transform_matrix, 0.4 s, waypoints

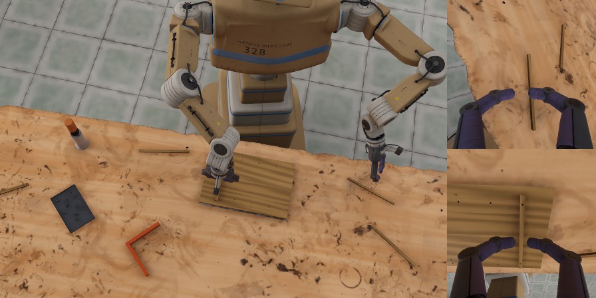R 477 -196 65, -5 2 -100, -25 -97 -1, 17, tips 0 -17 130, 0 16 131. L 492 363 55, 55 23 -80, 76 -53 37, 20, tips 0 19 130, 0 -18 131. Base. Camera 1025 -253 1742, -36 4 -93, 6 100 2
right matrix: 0.966 -0.254 -0.052 0.477 -0.253 -0.967 0.019 -0.196 -0.055 -0.005 -0.998 0.065; gripper: 0.017; thumb: 0.000 -0.017 0.130; index: 0.000 0.016 0.131
left matrix: 0.335 0.764 0.551 0.492 0.819 -0.525 0.230 0.363 0.465 0.375 -0.802 0.055; gripper: 0.020; thumb: 0.000 0.019 0.130; index: 0.000 -0.018 0.131
base: 0.000 0.000 0.000

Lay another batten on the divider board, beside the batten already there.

right matrix: 0.966 -0.254 -0.052 0.477 -0.254 -0.967 0.019 -0.196 -0.055 -0.005 -0.998 0.065
left matrix: 0.520 0.833 0.189 0.520 0.838 -0.540 0.075 0.354 0.165 0.119 -0.979 0.034; thumb: 0.000 0.018 0.130; index: 0.000 -0.017 0.131
